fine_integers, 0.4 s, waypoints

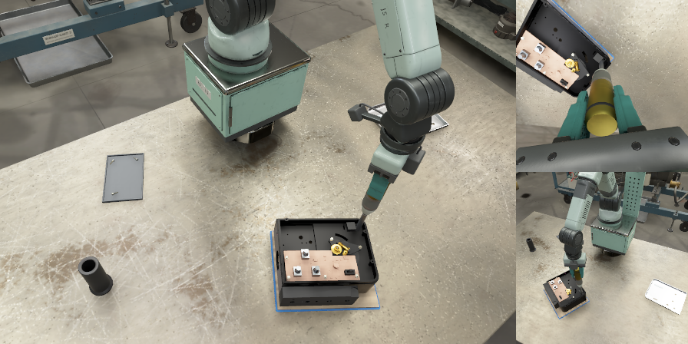R 473 -11 239, 6 5 -100, -35 94 3, 33. Camera 662 -489 829, -46 40 -80, 57 82 8
47309,-1101,23879,-5413,30248,602,3319

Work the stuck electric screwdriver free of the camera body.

47275,-1457,22880,-5393,30413,1071,0
